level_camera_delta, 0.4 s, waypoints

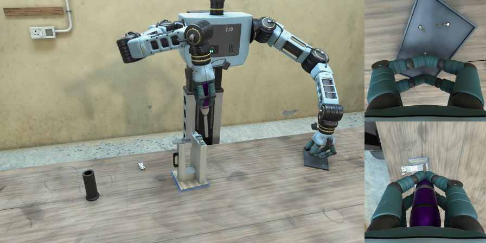R 74 365 841, 11 99 3, 21 0 -98, 0, tips 20 -6 129, 19 5 131, -19 10 129, -19 -11 130. L 585 692 990, 0 100 2, 99 0 11, 0, tips 19 5 108, 19 -5 108, -19 -5 108, -19 5 108. Base. Camera 709, 0 46 89, 100 0 0

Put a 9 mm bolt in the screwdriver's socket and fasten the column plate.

R495524502510501448500t499508497i500485492m500488495r500514494 L483458494500553501501t500493494i500511491m500511491r500489491 B500500500
